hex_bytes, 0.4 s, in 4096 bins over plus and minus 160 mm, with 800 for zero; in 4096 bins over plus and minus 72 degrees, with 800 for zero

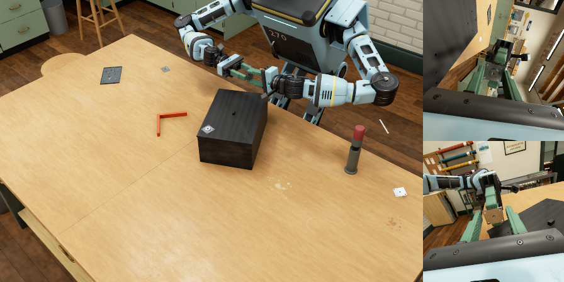R 90 980 1484, 71 0 -71, -70 0 -71, 48. L 102 983 1470, -71 17 69, -12 -98 12, 36. Base. Camera 1210, -4 67 74, 100 6 0

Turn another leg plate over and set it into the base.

7FF80079680080080090381F7F97918297F480BC2D800800800
